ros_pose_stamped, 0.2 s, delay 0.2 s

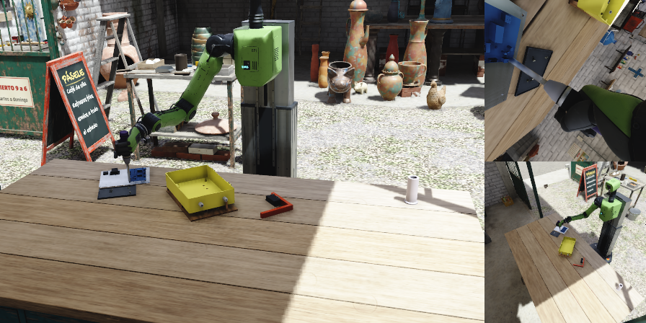R 616 -421 917, 63 -76 -16, 72 65 -24, 0, tips 36 64 103, 20 35 72, 5 34 72, -9 30 67. Base. Camera 2144 785 1590, -86 -36 -37, -37 93 -3
pose: {position: {x: 0.6156, y: -0.4214, z: 0.9173}, orientation: {x: 0.235, y: 0.724, z: -0.344, w: 0.550}}
gripper: {position: 0.0000}
thumb: {thumb_x: 0.0364, thumb_y: 0.0639, thumb_z: 0.1031}
index: {index_x: 0.0195, index_y: 0.0348, index_z: 0.0725}
middle: {middle_x: 0.0054, middle_y: 0.0342, middle_z: 0.0715}
ring: {ring_x: -0.0089, ring_y: 0.0298, ring_z: 0.0672}
base: {forward: 0.0000, left: 0.0000, turn_left: 0.000}

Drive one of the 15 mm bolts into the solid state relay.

pose: {position: {x: 0.6155, y: -0.4203, z: 0.9185}, orientation: {x: 0.237, y: 0.725, z: -0.341, w: 0.550}}
thumb: {thumb_x: 0.0340, thumb_y: 0.0741, thumb_z: 0.0967}
index: {index_x: 0.0214, index_y: 0.0429, index_z: 0.0545}
middle: {middle_x: 0.0055, middle_y: 0.0442, middle_z: 0.0535}
ring: {ring_x: -0.0089, ring_y: 0.0419, ring_z: 0.0492}
